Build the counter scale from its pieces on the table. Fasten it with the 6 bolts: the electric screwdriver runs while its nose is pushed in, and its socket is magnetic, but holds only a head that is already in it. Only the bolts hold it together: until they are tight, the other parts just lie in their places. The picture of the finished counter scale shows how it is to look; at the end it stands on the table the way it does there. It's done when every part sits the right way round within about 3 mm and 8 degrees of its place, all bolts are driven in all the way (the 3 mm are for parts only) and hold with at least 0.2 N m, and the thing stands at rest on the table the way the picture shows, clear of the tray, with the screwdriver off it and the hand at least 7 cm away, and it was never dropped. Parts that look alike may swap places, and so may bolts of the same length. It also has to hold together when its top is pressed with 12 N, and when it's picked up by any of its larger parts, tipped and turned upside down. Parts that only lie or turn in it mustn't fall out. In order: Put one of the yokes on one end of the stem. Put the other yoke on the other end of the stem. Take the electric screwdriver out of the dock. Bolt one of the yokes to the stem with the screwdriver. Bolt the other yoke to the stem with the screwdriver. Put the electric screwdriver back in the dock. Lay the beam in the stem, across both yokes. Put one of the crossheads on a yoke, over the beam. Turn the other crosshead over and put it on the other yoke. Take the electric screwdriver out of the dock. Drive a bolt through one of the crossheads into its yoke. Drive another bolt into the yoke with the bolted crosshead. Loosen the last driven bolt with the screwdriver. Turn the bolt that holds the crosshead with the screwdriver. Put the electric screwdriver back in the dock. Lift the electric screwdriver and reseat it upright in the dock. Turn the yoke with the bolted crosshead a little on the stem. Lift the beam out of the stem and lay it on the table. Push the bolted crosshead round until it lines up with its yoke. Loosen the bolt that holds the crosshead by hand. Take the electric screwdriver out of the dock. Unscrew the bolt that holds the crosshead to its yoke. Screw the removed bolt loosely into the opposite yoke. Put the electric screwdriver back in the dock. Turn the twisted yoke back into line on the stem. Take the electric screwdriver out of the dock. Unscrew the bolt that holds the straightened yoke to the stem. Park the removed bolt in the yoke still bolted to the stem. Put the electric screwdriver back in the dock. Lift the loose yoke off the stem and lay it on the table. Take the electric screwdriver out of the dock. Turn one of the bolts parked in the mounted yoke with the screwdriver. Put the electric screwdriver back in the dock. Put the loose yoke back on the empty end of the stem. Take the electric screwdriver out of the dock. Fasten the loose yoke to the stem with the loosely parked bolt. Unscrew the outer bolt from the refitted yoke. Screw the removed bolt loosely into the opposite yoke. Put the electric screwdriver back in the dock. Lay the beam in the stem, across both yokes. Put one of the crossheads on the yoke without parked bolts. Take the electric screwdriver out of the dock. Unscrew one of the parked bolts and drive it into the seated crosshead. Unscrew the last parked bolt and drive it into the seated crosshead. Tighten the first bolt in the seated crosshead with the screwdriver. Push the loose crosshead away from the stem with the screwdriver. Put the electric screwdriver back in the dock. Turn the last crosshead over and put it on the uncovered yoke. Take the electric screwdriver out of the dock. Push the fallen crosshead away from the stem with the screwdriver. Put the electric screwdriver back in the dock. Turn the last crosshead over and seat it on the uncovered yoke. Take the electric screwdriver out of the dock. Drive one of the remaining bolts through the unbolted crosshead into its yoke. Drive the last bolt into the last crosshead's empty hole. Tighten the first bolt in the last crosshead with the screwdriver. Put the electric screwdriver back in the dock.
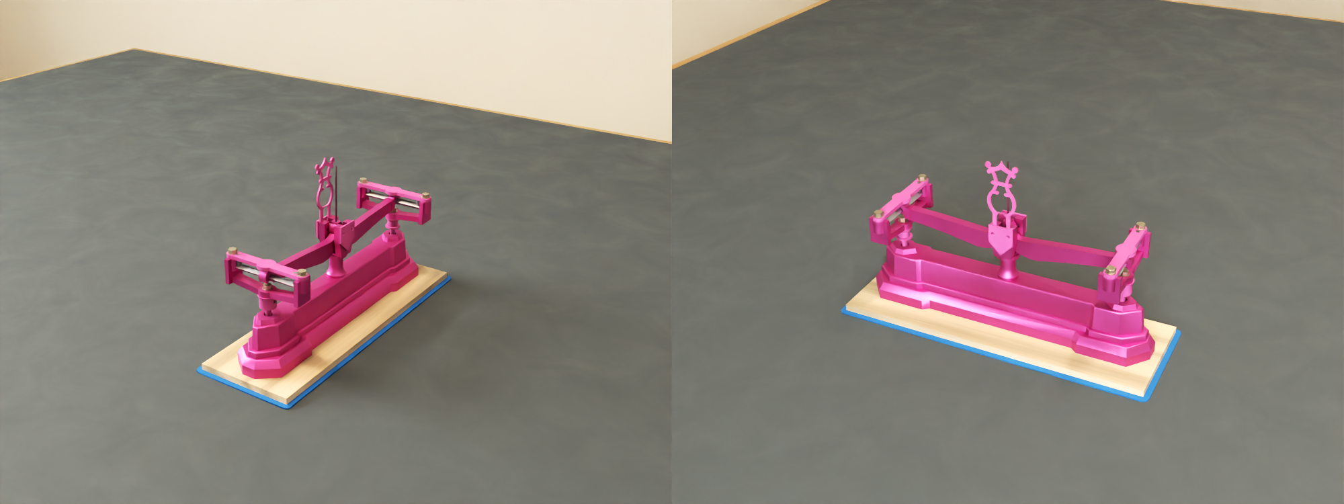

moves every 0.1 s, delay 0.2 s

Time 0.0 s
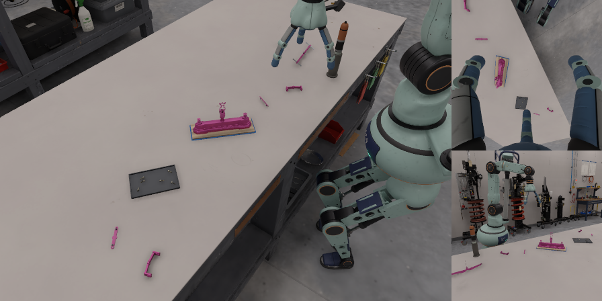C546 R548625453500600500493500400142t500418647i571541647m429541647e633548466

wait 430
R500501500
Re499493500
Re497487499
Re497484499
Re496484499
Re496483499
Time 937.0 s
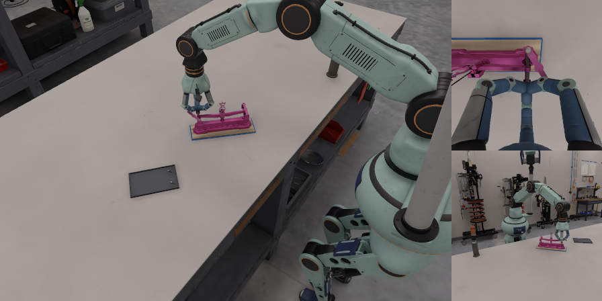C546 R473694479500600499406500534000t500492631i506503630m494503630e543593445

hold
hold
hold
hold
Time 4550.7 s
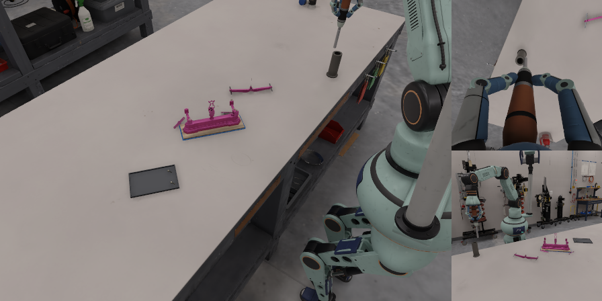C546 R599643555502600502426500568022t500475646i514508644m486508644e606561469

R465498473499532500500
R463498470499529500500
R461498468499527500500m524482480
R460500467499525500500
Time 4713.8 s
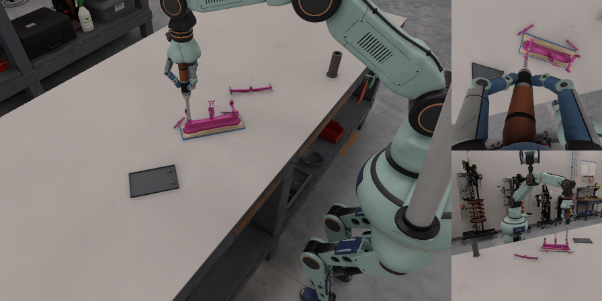C546 R468657465500600498600500506022t500476645i514508644m484508644e548578437

Rt498529484
Rt498528484
Rt498528484
Rt498529484
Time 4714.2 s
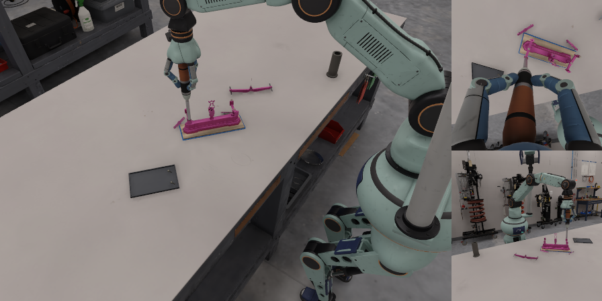C546 R468657465500600498600500506022t500476645i514508644m484508644e548578437

Rt498529484
Rt498529484
Rt498528484
Rt498528484
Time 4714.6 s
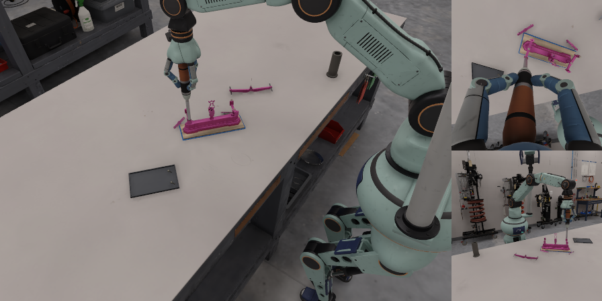C546 R468657465500600498600500506022t500476645i514508644m484508644e548578437

Rt498529484
Rt498529484
Rt498529484
Rt498528484
Rt498528484
Rt498529484
Rt498529484
Rt498529484
Rt498528484
Rt498528484
Rt498529484
Rt498529484
Rt498529484
Rt498528484
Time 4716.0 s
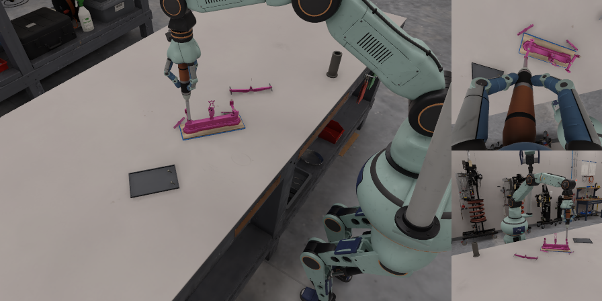C546 R468657465500600498600500506022t500476645i514508644m484508644e548578437

R501500500500494500500t498528484
R500500500500487500500t498529484
R500500501500475500500t498528485
R499500501500464499500t498528484
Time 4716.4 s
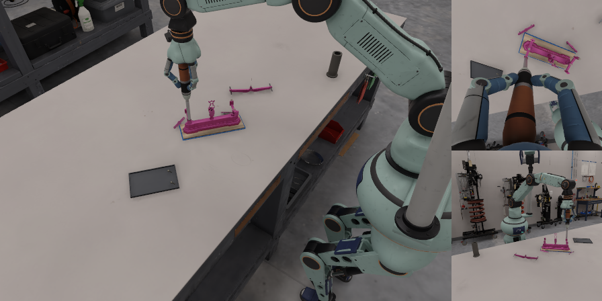C546 R468657465500600498599500513022t500476645i514508644m484508644e548578437

R499500501500457499500t498529484
R499500501500456500500t498528485
R499500501500456500500t498528485
R498500501500455500500t498529484
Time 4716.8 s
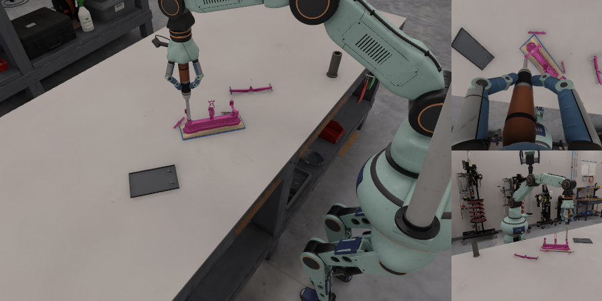C546 R467657466501600498572500569022t500476645i514508644m484508644e547580437

R498500500500456500500t498529484
R498500500500456499500t498529484i479487485
R498500500500455499500t498529484m530476472
R498500499500456500500t498529484m530476471
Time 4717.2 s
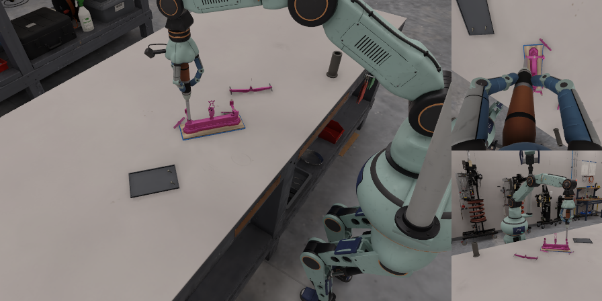C546 R467657466502600499521500598022t500476645i514508644m484508644e546581437

R499499499500456500500t498529484m531475470
R499499499500456500500t498529484m530476471
R499498498500456500500t498529484
R499498498500456500500t498528485m530476472
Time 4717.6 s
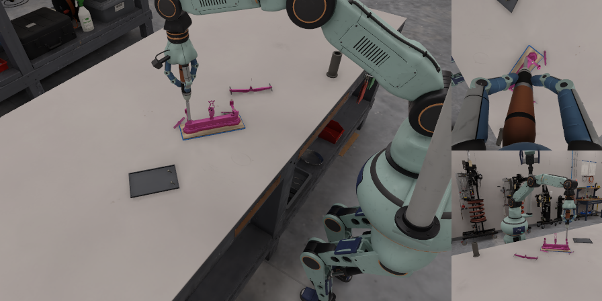C546 R466658466502600501448500585022t500476645i514508644m484508644e546582436

R499498499500456500500t498529484
R500499499500455500500t498529484m530476471
R500499498500455500500t498529484
R500499497500456500500t498528485
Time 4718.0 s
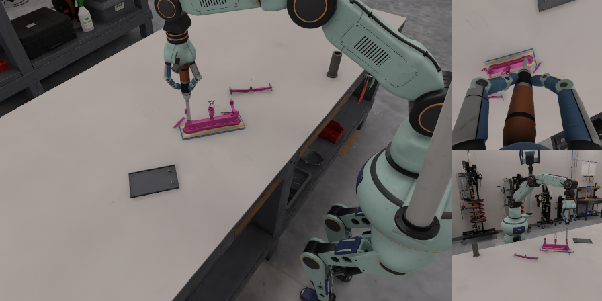C546 R465658465501600502406500533022t500476645i514508644m484508644e546581436

R500499498500456500500t498528485
R501499498500456500500t498528485
R501499498500456500500t498528485
R501499498500456500500t498529484
